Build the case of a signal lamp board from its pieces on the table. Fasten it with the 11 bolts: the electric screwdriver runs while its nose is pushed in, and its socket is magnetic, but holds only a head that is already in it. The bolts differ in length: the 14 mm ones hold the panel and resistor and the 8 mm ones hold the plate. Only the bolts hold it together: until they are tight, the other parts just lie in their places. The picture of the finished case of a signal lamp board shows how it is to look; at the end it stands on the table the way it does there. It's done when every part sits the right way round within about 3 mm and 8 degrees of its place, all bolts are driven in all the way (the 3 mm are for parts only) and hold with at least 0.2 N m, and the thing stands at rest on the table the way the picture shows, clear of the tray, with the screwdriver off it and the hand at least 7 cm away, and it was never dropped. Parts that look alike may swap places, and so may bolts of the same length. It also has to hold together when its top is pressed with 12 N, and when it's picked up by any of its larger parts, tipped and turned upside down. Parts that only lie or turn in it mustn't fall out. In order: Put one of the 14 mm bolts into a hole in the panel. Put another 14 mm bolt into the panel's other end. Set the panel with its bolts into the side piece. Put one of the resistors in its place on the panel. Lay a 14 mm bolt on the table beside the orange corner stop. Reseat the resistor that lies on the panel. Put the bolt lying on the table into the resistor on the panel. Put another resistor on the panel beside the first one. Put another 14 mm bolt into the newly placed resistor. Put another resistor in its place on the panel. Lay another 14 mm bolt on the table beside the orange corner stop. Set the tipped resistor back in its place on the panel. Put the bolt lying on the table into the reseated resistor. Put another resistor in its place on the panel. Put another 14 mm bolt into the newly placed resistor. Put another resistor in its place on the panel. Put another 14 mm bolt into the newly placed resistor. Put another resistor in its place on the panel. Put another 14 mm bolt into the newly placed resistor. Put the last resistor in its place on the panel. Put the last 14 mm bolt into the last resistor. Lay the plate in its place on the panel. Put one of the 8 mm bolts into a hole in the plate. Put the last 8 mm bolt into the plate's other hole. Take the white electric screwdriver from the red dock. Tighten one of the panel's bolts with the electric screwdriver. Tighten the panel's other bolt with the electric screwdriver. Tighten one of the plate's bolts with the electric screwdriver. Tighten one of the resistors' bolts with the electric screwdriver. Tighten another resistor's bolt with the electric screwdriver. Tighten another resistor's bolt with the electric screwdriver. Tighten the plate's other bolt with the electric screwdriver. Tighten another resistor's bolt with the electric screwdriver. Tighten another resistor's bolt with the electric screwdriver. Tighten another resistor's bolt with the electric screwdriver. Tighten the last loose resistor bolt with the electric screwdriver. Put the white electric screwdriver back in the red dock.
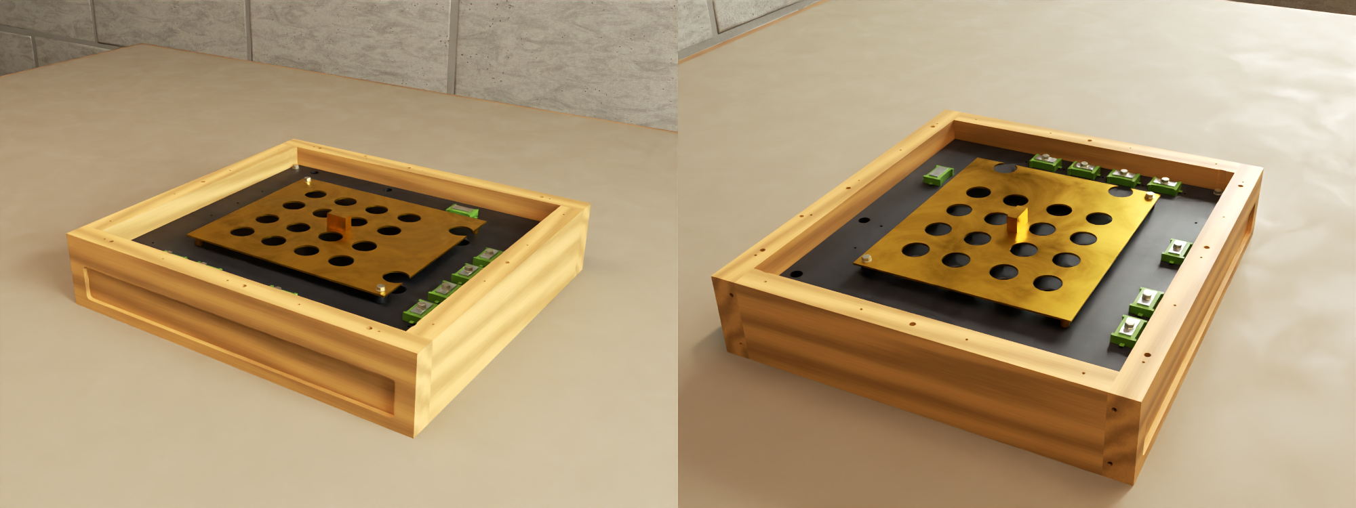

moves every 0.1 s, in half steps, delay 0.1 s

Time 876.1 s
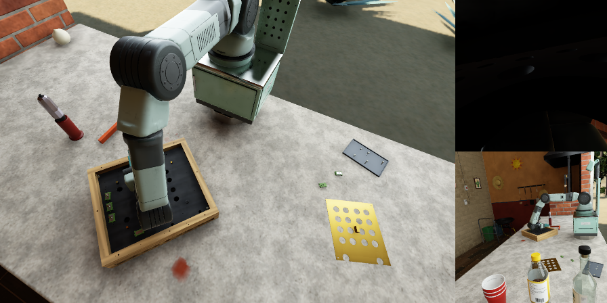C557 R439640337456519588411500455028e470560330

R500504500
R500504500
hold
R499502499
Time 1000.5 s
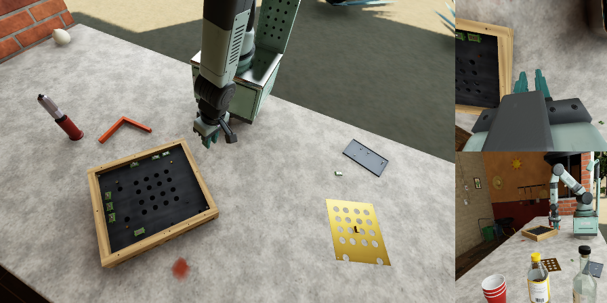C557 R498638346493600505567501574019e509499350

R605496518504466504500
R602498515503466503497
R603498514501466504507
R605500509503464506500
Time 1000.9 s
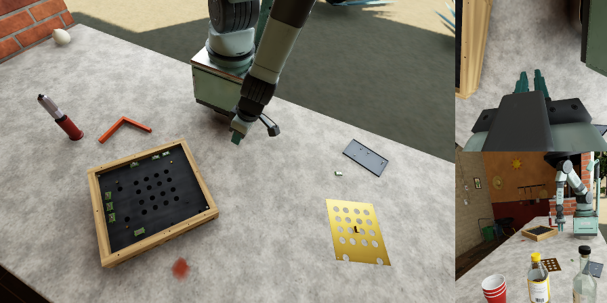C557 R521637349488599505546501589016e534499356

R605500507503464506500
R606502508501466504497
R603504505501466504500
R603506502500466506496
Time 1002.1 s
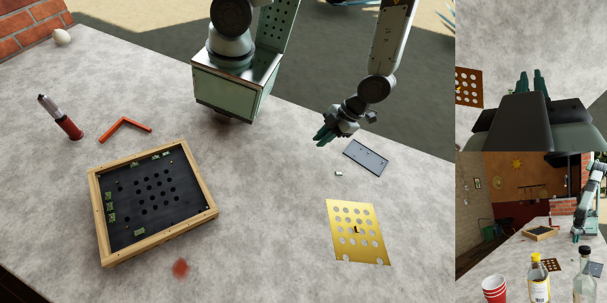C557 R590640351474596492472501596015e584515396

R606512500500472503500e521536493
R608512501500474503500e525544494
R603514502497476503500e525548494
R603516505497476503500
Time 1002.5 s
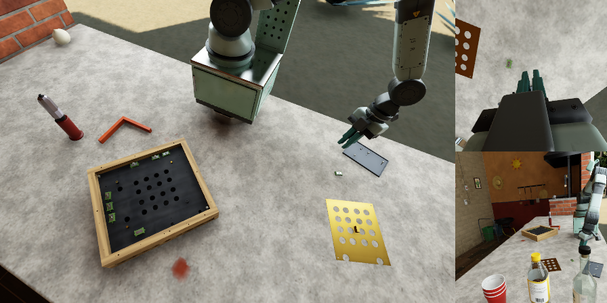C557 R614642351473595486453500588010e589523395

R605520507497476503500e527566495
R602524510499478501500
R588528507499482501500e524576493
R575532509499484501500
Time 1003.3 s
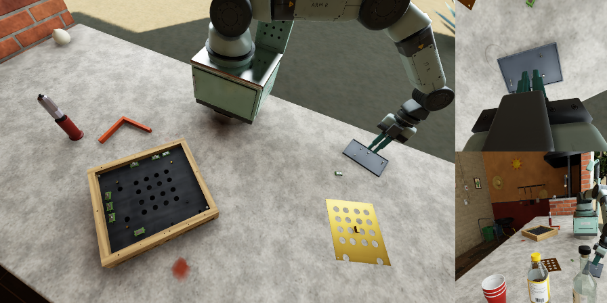C557 R646652353474594477434500575010e598551393

R503502500
hold
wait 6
R500500500500498500500
hold
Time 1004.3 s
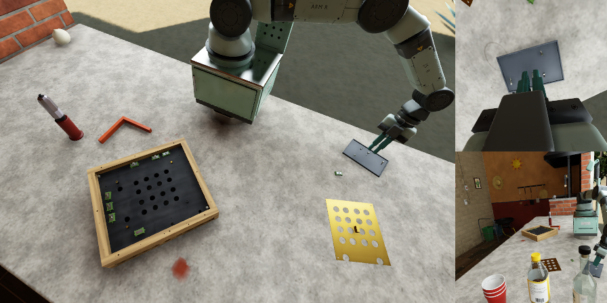C557 R647652353475594477433500575010e599553393

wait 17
R500502500
R500506500
R500510500500502500500
R500510500
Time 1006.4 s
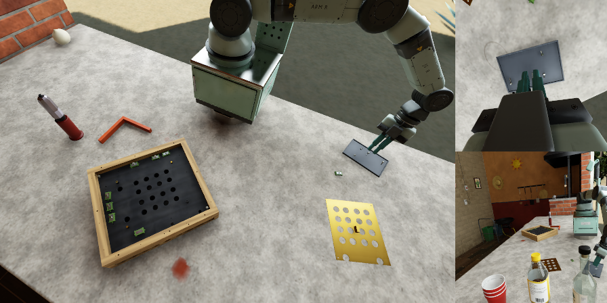C557 R647653353475594477433500574010e599553393

R500510500
R500510500
R500510500
R500510500
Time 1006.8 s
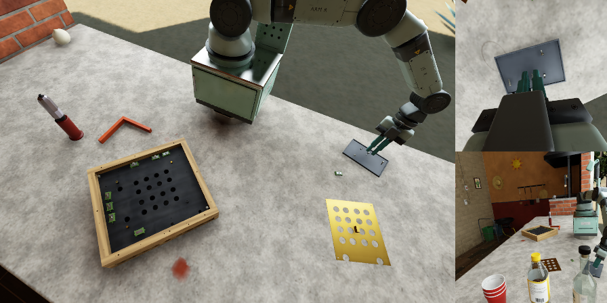C557 R647655353474594477434500575010e599555393

R500508500
R500506500
R500506500
R500506500
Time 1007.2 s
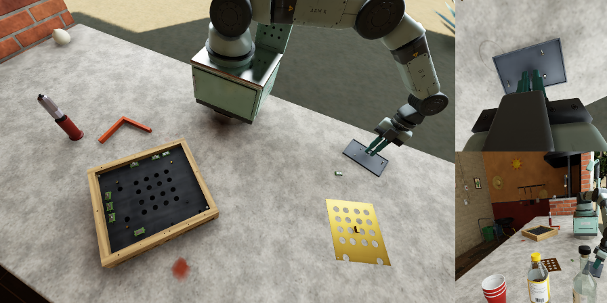C557 R647657353474594477434500575010e599557393

R500504500
R500504500
R500504500
R500504500
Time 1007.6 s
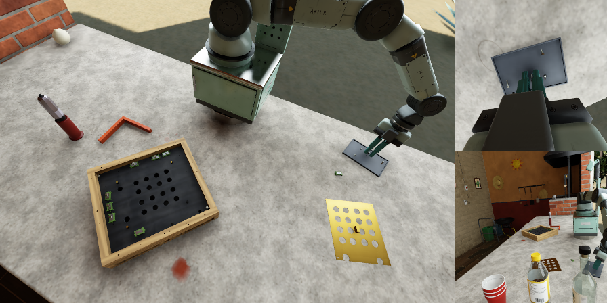C557 R647658353474594477434500575010e599558393

R500504500
R500506500
hold
R500504500
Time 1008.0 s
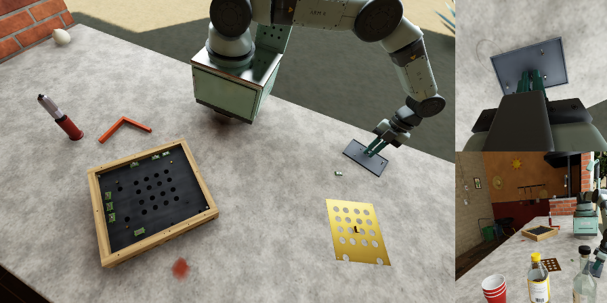C557 R647659353474594477434500575010e599559393

R500504500
R500500500
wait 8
R500502500500502500490
hold
hold
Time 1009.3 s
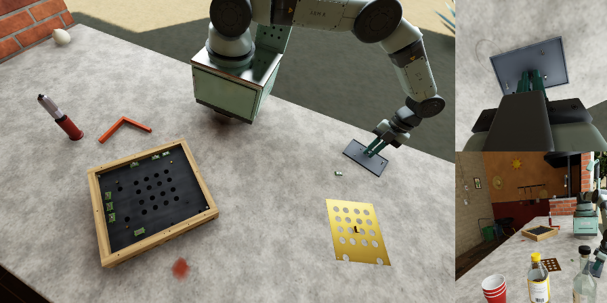C557 R647659353474594478434500575006e599559393

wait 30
R500500500
R500492500500498500500
R500482500500494500500
R501482496501478499500
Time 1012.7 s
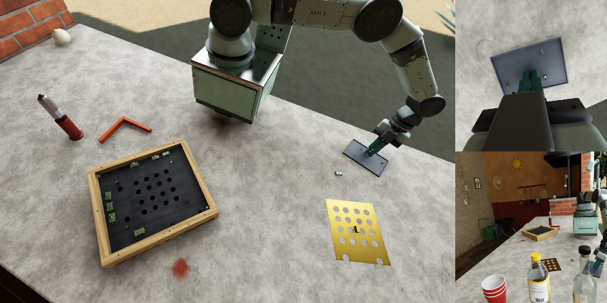C557 R647658353474594477433500575006e599558393

R503490494503458497500
R503496491501446499500
R504500493500442500500e493464499
R503502494497450500500
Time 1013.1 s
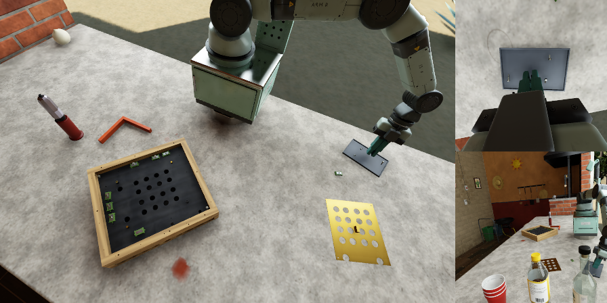C557 R647656352484594471413500549006e598551394

R501502496497466500500
R501502499499480501500
R501502499500490500500
hold
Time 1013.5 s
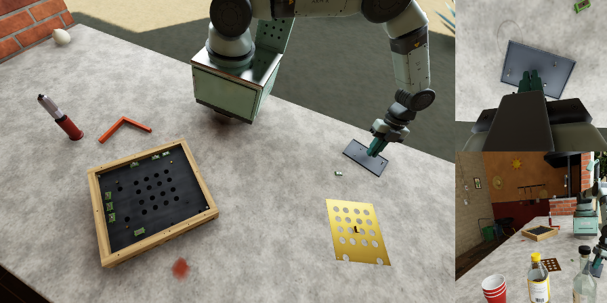C557 R648657351491594467404500527006e598547394

hold
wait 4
R500502500
R500506500
R500506500
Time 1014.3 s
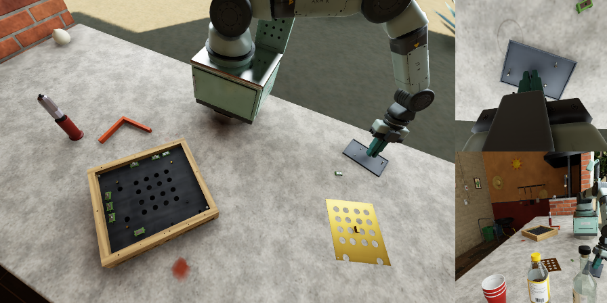C557 R648657351491594467404500527006e597547394

R500506500
R500506500
R500506500
R500504500
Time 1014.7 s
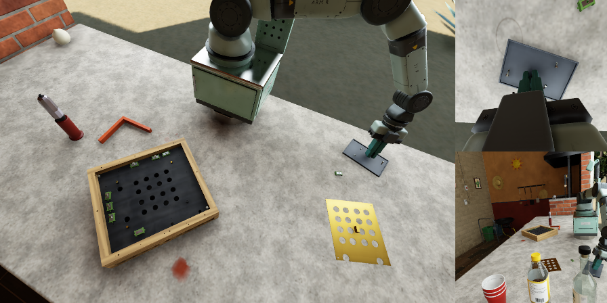C557 R648659351491594467404500527006e598548394

R500504500
R500504500
R500504500
R500506500
R500500500
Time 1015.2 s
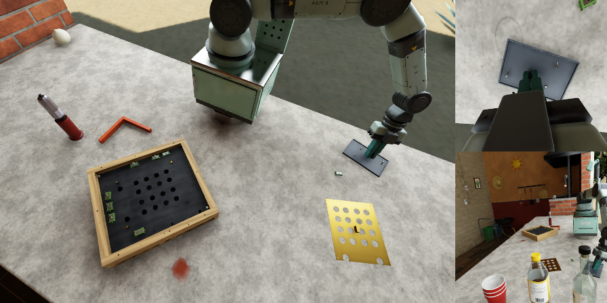C557 R648659351491594467404500527006e598549394

hold
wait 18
R500500500500500500515
R500500500500500500505
hold
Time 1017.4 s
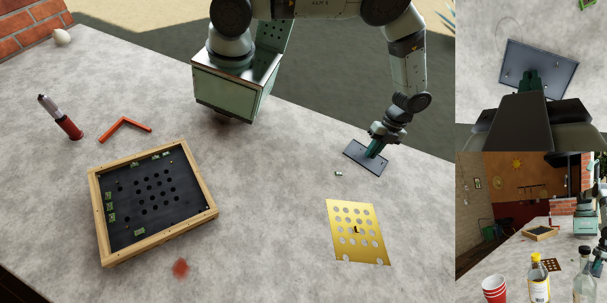C557 R648659351491594467404500527010e598549394

hold
hold
hold
hold
Re498498487
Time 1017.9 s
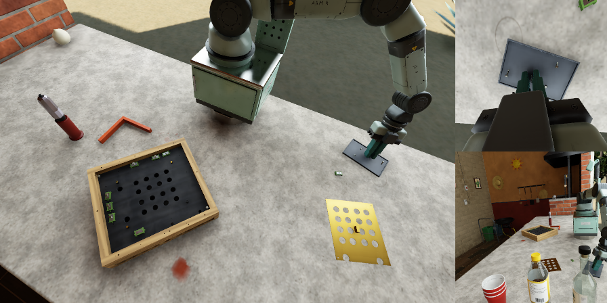C557 R648659351491594467404500527011e598549394

Re495498479
R500496500
R500486500
R500474500496500501500
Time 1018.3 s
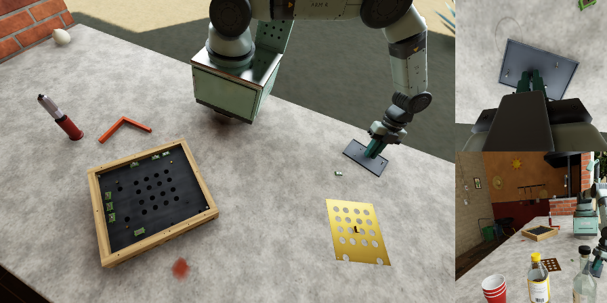C557 R648659351491594467404500527011e597548391

R500462500487500504500e499478518
R499466501485500505500e499482513
R500482500
Re497500483
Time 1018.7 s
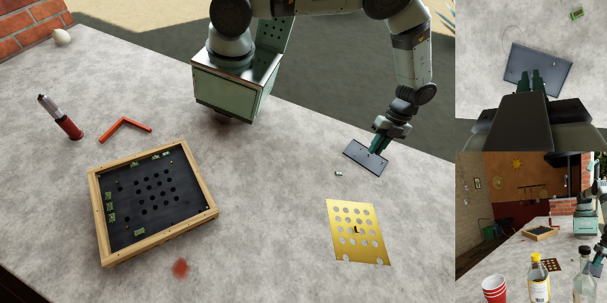C557 R648652352489591461404500527011e597544393

R500500500497502503500
R500500500489502503500e503510506
R500500500486500503500
R500500500490500502500
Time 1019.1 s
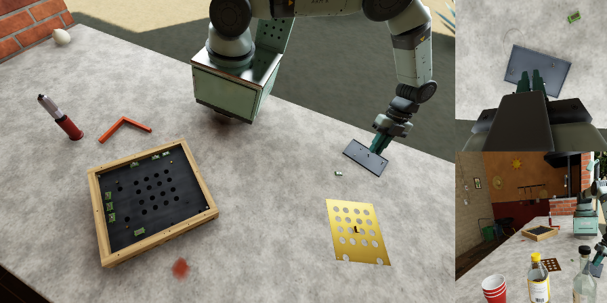C557 R648652351488589457404500528011e597545392

R500500500494500503500
hold
R500500500500500500500
hold
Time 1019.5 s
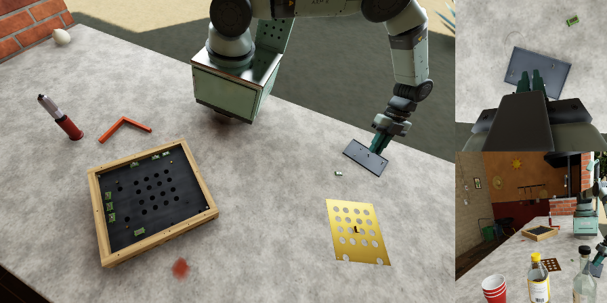C557 R648652351486587452404500528011e598546395

hold
hold
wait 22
Re497500483
Re492500465
